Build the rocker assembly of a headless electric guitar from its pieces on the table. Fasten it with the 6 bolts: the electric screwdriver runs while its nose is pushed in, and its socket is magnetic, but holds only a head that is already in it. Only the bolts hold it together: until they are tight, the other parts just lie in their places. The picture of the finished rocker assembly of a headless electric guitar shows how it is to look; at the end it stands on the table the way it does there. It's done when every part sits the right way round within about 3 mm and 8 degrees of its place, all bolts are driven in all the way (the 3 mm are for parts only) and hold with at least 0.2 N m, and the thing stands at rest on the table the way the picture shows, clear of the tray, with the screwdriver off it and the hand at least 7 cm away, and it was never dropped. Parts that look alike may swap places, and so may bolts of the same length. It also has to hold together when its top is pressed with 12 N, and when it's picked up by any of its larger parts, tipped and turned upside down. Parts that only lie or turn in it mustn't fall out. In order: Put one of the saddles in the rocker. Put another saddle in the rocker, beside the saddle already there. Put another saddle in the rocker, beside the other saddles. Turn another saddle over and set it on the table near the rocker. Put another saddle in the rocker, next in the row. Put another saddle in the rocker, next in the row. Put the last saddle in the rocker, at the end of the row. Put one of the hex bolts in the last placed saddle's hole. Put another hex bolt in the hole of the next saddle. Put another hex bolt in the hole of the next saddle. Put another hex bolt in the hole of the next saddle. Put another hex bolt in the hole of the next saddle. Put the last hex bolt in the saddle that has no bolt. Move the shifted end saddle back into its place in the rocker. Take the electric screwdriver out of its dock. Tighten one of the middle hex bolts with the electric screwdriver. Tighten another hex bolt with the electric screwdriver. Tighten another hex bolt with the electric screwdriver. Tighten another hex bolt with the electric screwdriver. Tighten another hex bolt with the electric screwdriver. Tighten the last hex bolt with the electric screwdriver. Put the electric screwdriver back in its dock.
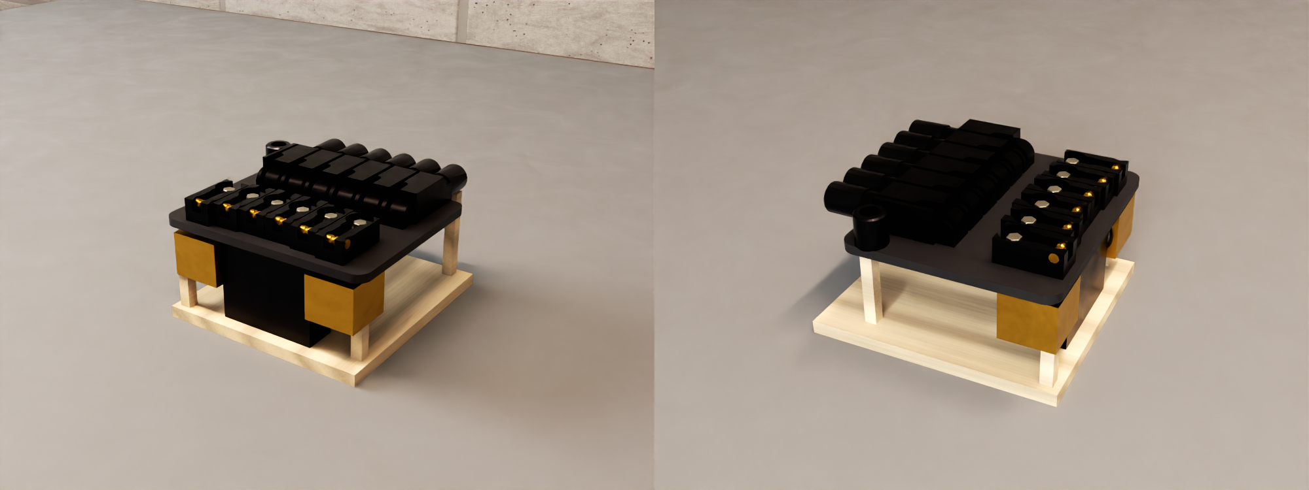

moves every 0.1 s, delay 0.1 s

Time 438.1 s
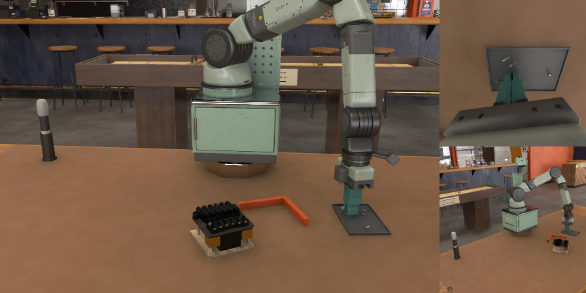C518 R580623489500600500521500402006e571490521

R500500500500500500514
R500500500500500500506
hold
hold
R501500500
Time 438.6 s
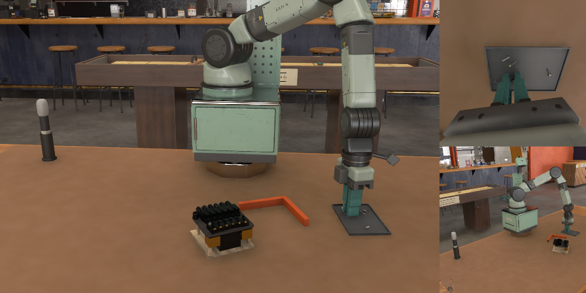C518 R580623489500600500521500402012e571490521

R502500501
R503500501
R504500501
R504500500
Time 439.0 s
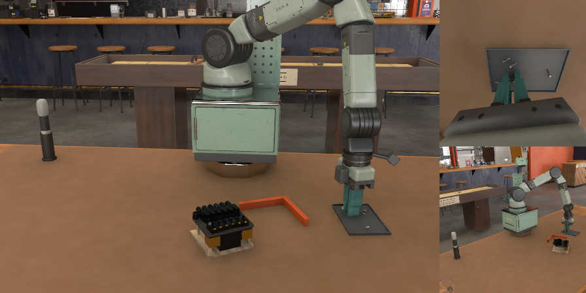C518 R581623489500600500521500402012e572490522

hold
hold
R500500501500499500488
hold
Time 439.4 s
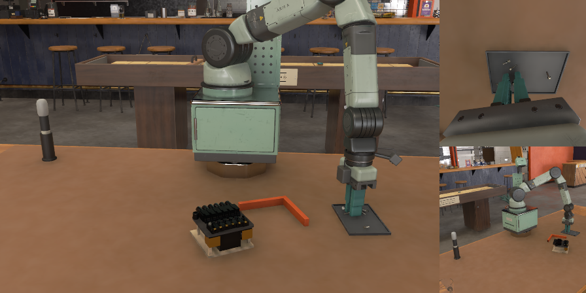C518 R582623489500600500521500402012e572491522

R500500500500500500500
hold
hold
hold
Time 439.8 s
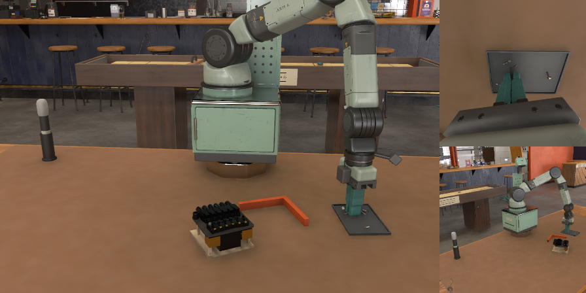C518 R582623489500600500522500402006e572491522

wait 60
R500495500
R499489500
R495481499500498499500
R488477498500496498500
R476475495502490495500
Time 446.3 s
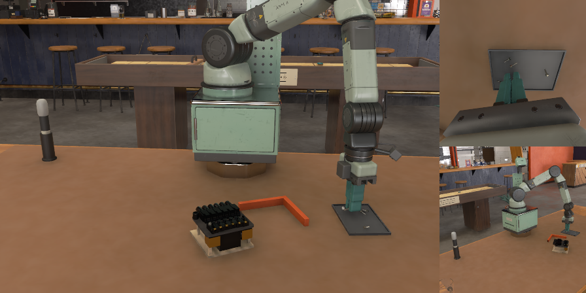C518 R581619489501600500523500403006e571487523

R466477494504483492500
R460480493506476488500
R459484495508470486500
R458486495510466485500
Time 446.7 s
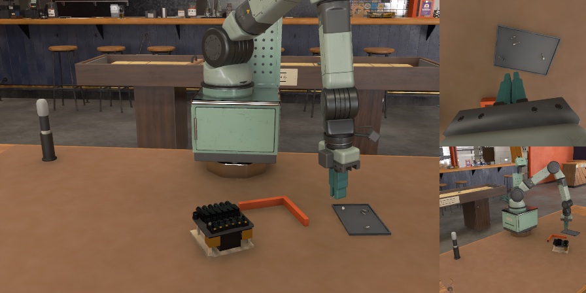C518 R567609487513599507548500412006e543475508

R460488496513465485500
R460490495515464487500
R460491494516464489500
R458490492518463491500
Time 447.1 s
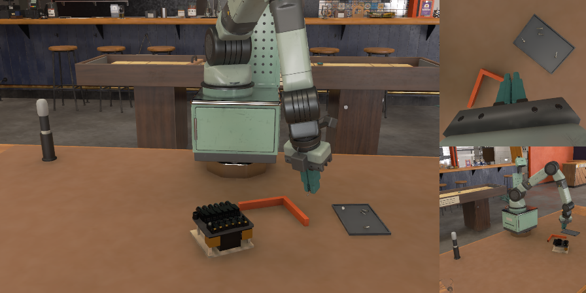C518 R551604485521592534584500446006e522478497

R457490490519463493500
R458491489520464496500
R459491487520464499500
R460491485520462502500
